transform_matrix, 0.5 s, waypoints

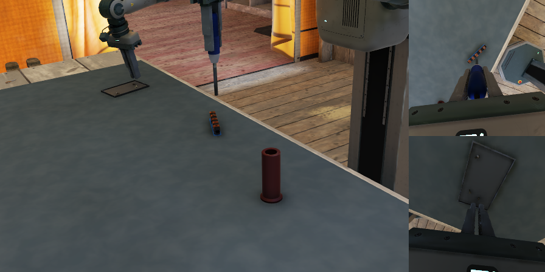R 643 -508 41, -23 -7 -97, 37 -93 -2, 8. L 606 10 245, 0 0 -100, -86 -50 0, 33. Base. Camera 1254 1118 573, -43 -80 -42, -86 50 -6
right matrix: 0.899 0.374 -0.228 0.643 0.367 -0.927 -0.073 -0.508 -0.238 -0.018 -0.971 0.041; gripper: 0.008
left matrix: 0.502 -0.865 0.000 0.606 -0.865 -0.502 -0.002 0.010 0.002 0.001 -1.000 0.245; gripper: 0.033
base: 0.000 0.000 0.000

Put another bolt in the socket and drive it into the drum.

right matrix: 0.901 0.369 -0.229 0.643 0.358 -0.930 -0.087 -0.509 -0.245 -0.003 -0.970 0.038; gripper: 0.009
left matrix: 0.502 -0.865 0.000 0.606 -0.865 -0.502 -0.002 0.010 0.002 0.001 -1.000 0.246; gripper: 0.023
